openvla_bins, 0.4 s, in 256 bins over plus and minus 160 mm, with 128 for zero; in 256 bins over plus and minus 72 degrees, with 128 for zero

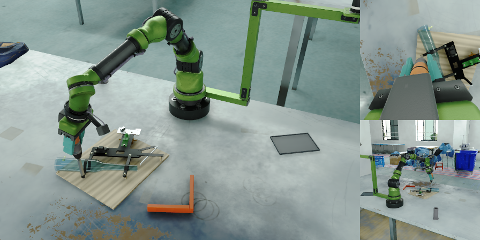R -309 72 964, -30 70 65, 32 -57 76, 35. Camera 787, 0 -80 -60

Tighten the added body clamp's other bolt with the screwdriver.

128 128 128 128 128 128 68
